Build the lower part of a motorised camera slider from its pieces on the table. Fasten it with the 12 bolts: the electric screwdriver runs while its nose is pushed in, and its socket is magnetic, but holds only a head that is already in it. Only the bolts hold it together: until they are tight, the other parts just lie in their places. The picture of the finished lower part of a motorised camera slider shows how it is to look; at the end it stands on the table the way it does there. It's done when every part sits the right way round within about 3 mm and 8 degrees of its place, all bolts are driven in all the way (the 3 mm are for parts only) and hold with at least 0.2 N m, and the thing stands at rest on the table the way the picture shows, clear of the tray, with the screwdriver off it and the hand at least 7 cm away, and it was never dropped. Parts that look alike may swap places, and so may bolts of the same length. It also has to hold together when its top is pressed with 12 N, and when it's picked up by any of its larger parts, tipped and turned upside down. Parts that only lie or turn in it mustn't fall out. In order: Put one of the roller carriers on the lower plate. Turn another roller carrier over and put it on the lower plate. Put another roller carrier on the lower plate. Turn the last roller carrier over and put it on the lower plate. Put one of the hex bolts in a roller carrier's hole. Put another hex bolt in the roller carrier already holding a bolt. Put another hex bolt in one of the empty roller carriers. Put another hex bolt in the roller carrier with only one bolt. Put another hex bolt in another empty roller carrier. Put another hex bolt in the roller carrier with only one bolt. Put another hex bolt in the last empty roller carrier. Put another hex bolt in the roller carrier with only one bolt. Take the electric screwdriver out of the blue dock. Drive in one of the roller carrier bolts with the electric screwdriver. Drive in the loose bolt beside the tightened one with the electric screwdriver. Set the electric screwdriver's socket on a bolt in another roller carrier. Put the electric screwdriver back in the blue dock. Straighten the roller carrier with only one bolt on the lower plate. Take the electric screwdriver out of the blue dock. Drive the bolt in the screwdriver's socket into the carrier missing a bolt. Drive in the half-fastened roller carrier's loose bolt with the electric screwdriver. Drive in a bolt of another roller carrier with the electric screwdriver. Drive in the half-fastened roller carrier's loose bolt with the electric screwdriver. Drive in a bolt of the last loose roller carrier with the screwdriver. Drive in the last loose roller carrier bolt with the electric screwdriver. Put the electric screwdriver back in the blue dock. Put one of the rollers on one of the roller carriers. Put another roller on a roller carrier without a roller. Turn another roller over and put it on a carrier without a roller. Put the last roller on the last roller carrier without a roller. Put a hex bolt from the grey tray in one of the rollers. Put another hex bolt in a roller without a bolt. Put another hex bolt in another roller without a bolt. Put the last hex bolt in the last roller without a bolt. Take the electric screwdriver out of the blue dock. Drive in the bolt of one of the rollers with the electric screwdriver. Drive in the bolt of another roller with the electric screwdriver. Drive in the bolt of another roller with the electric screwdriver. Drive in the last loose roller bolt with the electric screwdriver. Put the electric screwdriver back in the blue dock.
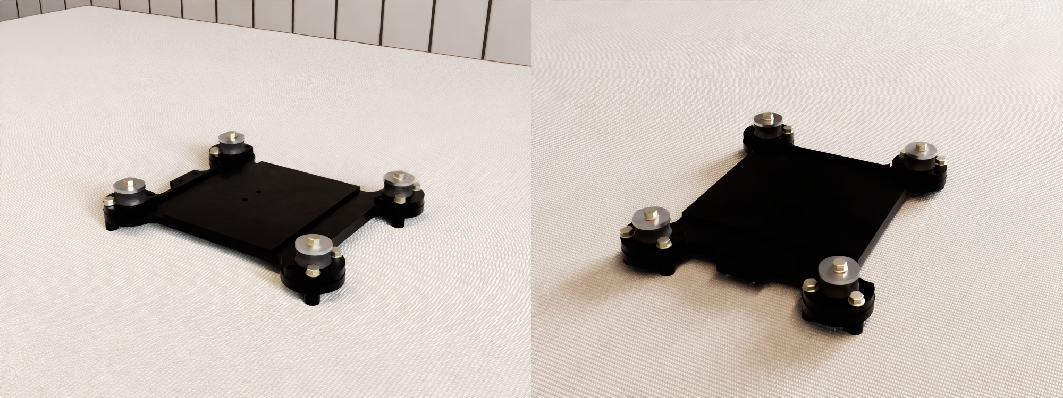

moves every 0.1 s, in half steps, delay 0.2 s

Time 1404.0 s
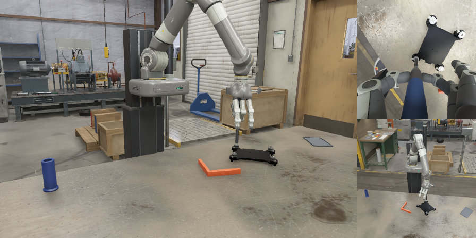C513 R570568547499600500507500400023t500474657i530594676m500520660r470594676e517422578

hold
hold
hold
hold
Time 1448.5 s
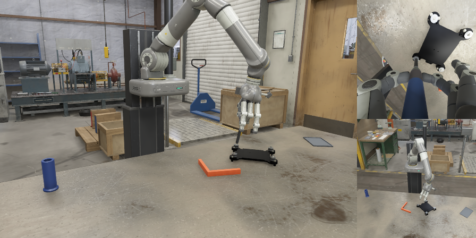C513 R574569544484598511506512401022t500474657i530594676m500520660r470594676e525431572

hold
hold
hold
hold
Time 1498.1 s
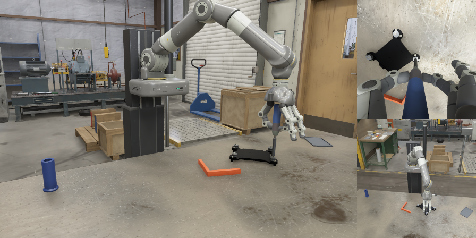C513 R599569507500600499558500418023t500474658i530594676m500520660r470594676e532447558

hold
Rt500516492
hold
hold
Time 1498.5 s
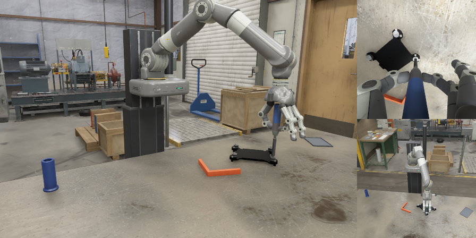C513 R599569507500600499558500418023t500474658i530594676m500520660r470594676e532447558

hold
hold
hold
hold
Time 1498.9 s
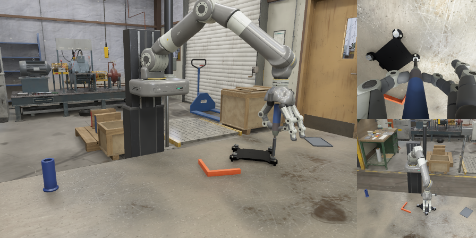C513 R599569507500600499558500418023t500474658i530594676m500520660r470594676e532447558

hold
hold
hold
hold
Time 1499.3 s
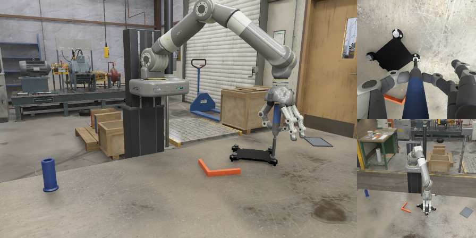C513 R599569507500600499558500418023t500474658i530594676m500520660r470594676e532447558

hold
hold
hold
hold
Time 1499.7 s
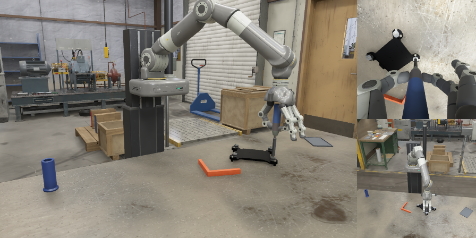C513 R599569507500600499558500418023t500474658i530594676m500520660r470594676e532447558

hold
hold
hold
hold
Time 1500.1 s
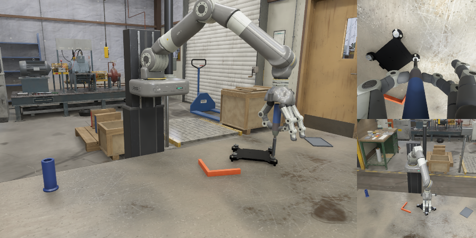C513 R599569507500600499558500418023t500474658i530594676m500520660r470594676e532447558

hold
hold
hold
hold
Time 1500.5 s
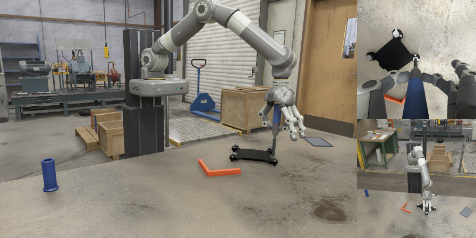C513 R599569507500600499558500418023t500474658i530594676m500520660r470594676e532447558

hold
hold
hold
hold
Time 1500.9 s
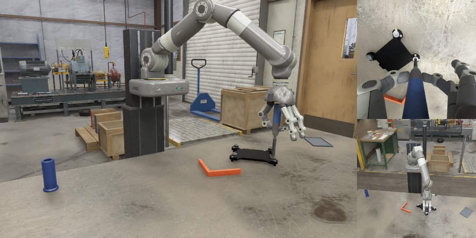C513 R599569507500600499558500418023t500474658i530594676m500520660r470594676e532447558

hold
hold
hold
hold
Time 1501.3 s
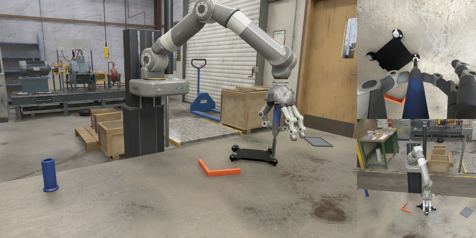C513 R599569507500600499558500418023t500474658i530594676m500520660r470594676e532447558

hold
hold
hold
hold
